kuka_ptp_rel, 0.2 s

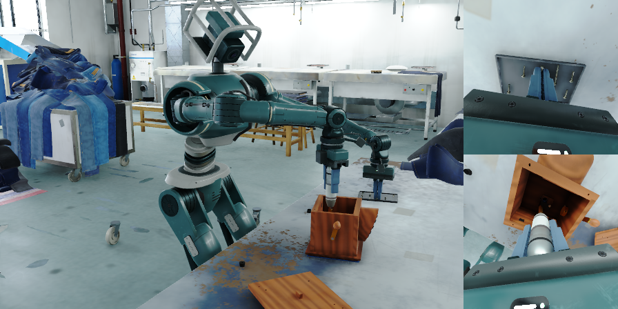R joints 98 33 -103 82 -82 83 -3, 535 -177 185, 1 0 -100, 76 -65 1, 32. L joints 62 42 -74 68 -108 79 -58, 542 311 15, 0 0 -100, -99 -12 0, 2. Torso joints 377. Base. Camera 1020 -1482 623, -52 82 -24, 85 53 -2

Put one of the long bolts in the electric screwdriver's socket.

R: PTP_REL {A1 -0.03, A2 -0.08, A3 0.01, A4 -0.18, A5 0.01, A6 0.00, A7 -0.09}
R: GRIP(0.2)
L: PTP_REL {A1 0.35, A2 0.30, A3 0.12, A4 0.58, A5 0.14, A6 0.53, A7 0.21}
L: GRIP(4.8)
